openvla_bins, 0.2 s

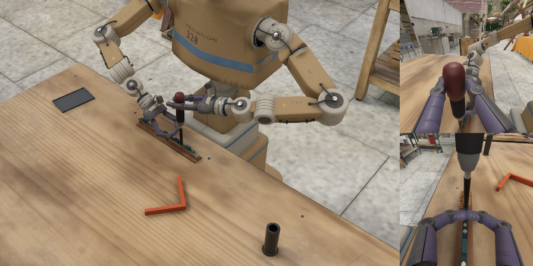R -89 9 1667, 65 75 -10, -67 50 -55, 0, tips 0 -6 130, 0 5 130. L -71 -116 1559, -88 -19 43, 45 -61 65, 12, tips 0 -8 150, 0 -37 157. Base. Camera 1178, -1 -74 -67

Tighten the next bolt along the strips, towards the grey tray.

128 128 128 128 128 128 0 128 128 128 128 128 128 128 128 128 128 128 128 0 128 127 126 128 128 128 128 128 128
